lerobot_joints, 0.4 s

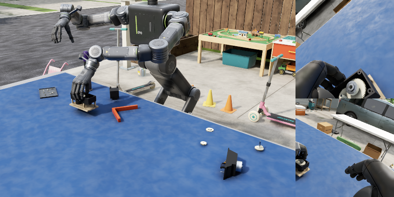R joints 57 68 -35 115 84 -60 30, 482 -243 1051, 9 41 -91, 94 26 21, 96, tips 15 -12 123, 21 106 124, 4 106 125, -13 107 122, -28 104 102. L joints 75 20 -80 73 40 -69 61, 634 77 844, 0 1 -100, -100 -4 0, 43, tips 14 -17 124, 21 -75 125, 4 -76 126, -13 -76 122, -28 -76 109. Torso joints 271. Base. Camera 1495 1295 1423, -69 -62 -38, -67 74 0
{"right_j1.pos": 56.8, "right_j2.pos": 68.4, "right_j3.pos": -35.4, "right_j4.pos": 114.9, "right_j5.pos": 84.2, "right_j6.pos": -60.1, "right_j7.pos": 29.6, "right_grip.pos": 100, "right_thumb_x.pos": 15.0, "right_thumb_y.pos": -12.0, "right_thumb_z.pos": 123.1, "right_index_x.pos": 21.1, "right_index_y.pos": 105.7, "right_index_z.pos": 124.2, "right_middle_x.pos": 4.0, "right_middle_y.pos": 106.3, "right_middle_z.pos": 125.3, "right_ring_x.pos": -12.5, "right_ring_y.pos": 106.8, "right_ring_z.pos": 121.6, "right_little_x.pos": -28.2, "right_little_y.pos": 104.4, "right_little_z.pos": 102.2, "left_j1.pos": 75.0, "left_j2.pos": 19.7, "left_j3.pos": -79.7, "left_j4.pos": 73.4, "left_j5.pos": 40.0, "left_j6.pos": -68.6, "left_j7.pos": 61.2, "left_grip.pos": 45, "left_thumb_x.pos": 14.5, "left_thumb_y.pos": -17.3, "left_thumb_z.pos": 124.4, "left_index_x.pos": 20.9, "left_index_y.pos": -75.4, "left_index_z.pos": 125.4, "left_middle_x.pos": 4.4, "left_middle_y.pos": -75.7, "left_middle_z.pos": 125.6, "left_ring_x.pos": -12.8, "left_ring_y.pos": -75.8, "left_ring_z.pos": 121.6, "left_little_x.pos": -27.7, "left_little_y.pos": -75.7, "left_little_z.pos": 109.2, "t1.pos": 270.7, "forward.pos": 0.0, "left.pos": 0.0, "turn_left.pos": 0.0}

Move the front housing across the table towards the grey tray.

{"right_j1.pos": 56.8, "right_j2.pos": 68.4, "right_j3.pos": -35.4, "right_j4.pos": 115.0, "right_j5.pos": 84.1, "right_j6.pos": -60.1, "right_j7.pos": 29.7, "right_grip.pos": 100, "right_thumb_x.pos": 14.9, "right_thumb_y.pos": -11.9, "right_thumb_z.pos": 123.1, "right_index_x.pos": 21.1, "right_index_y.pos": 105.6, "right_index_z.pos": 124.2, "right_middle_x.pos": 3.9, "right_middle_y.pos": 106.2, "right_middle_z.pos": 125.3, "right_ring_x.pos": -12.6, "right_ring_y.pos": 106.7, "right_ring_z.pos": 121.6, "right_little_x.pos": -28.2, "right_little_y.pos": 104.3, "right_little_z.pos": 102.2, "left_j1.pos": 72.8, "left_j2.pos": 14.2, "left_j3.pos": -80.2, "left_j4.pos": 65.3, "left_j5.pos": 38.3, "left_j6.pos": -63.5, "left_j7.pos": 59.2, "left_grip.pos": 30, "left_thumb_x.pos": 15.2, "left_thumb_y.pos": -48.3, "left_thumb_z.pos": 116.3, "left_index_x.pos": 20.1, "left_index_y.pos": -59.0, "left_index_z.pos": 122.4, "left_middle_x.pos": 4.2, "left_middle_y.pos": -66.3, "left_middle_z.pos": 123.3, "left_ring_x.pos": -12.4, "left_ring_y.pos": -72.4, "left_ring_z.pos": 120.9, "left_little_x.pos": -26.9, "left_little_y.pos": -73.3, "left_little_z.pos": 109.2, "t1.pos": 270.7, "forward.pos": 0.0, "left.pos": 0.0, "turn_left.pos": 0.0}
